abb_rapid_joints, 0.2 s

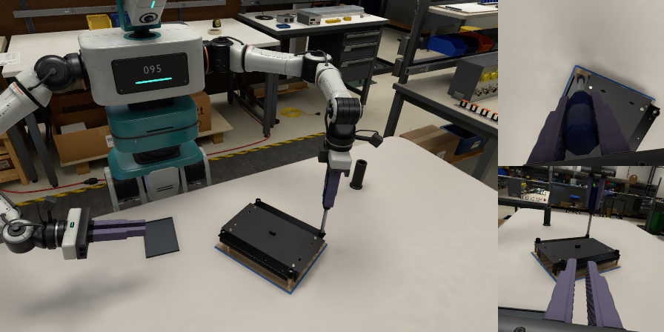R joints 27 62 -55 96 -24 49 -108, 426 -132 168, 17 98 -15, 99 -17 0, 14. L joints 89 50 -89 76 -90 90 -94, 543 352 189, 0 0 -100, 86 -50 0, 29. Torso joints 387. Base. Camera 1091 -165 782, -74 37 -57, 43 90 2
T_ROB_R: MoveAbsJ [27.1,62.1,-54.5,96.1,-23.6,49.4,-108.4], vmax, fine, tool0;
T_ROB_R: g_MoveTo 13.5;
T_ROB_L: MoveAbsJ [89.2,50.2,-89.4,76.2,-90.4,89.7,-94.1], vmax, fine, tool0;
T_ROB_L: g_MoveTo 28.6;
Set_torso [386.7];
Set_base [0.0,0.0,0.0];

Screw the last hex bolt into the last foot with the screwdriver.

T_ROB_R: MoveAbsJ [27.2,62.1,-54.6,96.1,-23.7,49.4,-108.2], vmax, fine, tool0;
T_ROB_L: MoveAbsJ [88.7,50.5,-89.5,76.5,-90.5,89.1,-94.0], vmax, fine, tool0;
T_ROB_L: g_MoveTo 0.0;
Set_base [0.1,0.0,0.0];
